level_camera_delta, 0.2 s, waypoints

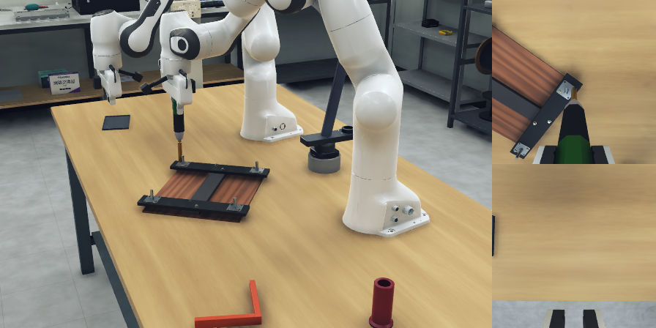R -449 619 2027, 0 100 0, 38 0 -92, 16. L -212 588 1835, -2 100 -3, -38 2 93, 30. Camera 789, 0 39 92, 100 1 0

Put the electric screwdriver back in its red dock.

R500500500499501500500 L500508500502500501470
